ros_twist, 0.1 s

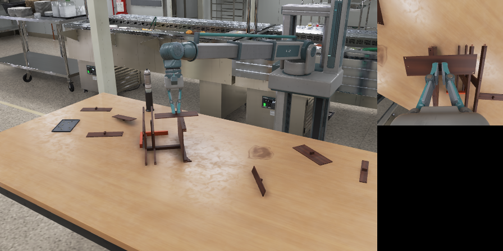R 1007 -170 219, 18 16 -97, 64 -77 -1, 7. Base. Camera 2141 656 763, -76 -51 -40, -55 83 -3

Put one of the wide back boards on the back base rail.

twist: {linear: {x: 0.001, y: -0.118, z: -0.060}, angular: {x: 0.00, y: 0.00, z: 0.00}}
gripper: {position: 0.000}
cmd_vel: {linear: {x: 0.000, y: 0.000}, angular: {z: 0.00}}
